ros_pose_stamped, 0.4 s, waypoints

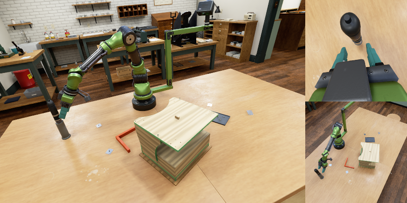R 133 -467 921, -9 -52 -85, -98 18 0, 58. Camera 957 -238 1350, -83 26 -50, 35 93 -9
pose: {position: {x: 0.1334, y: -0.4667, z: 0.9214}, orientation: {x: 0.616, y: -0.739, z: 0.176, w: 0.210}}
gripper: {position: 0.0576}

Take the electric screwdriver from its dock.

pose: {position: {x: 0.1326, y: -0.4690, z: 0.9199}, orientation: {x: 0.616, y: -0.739, z: 0.177, w: 0.210}}
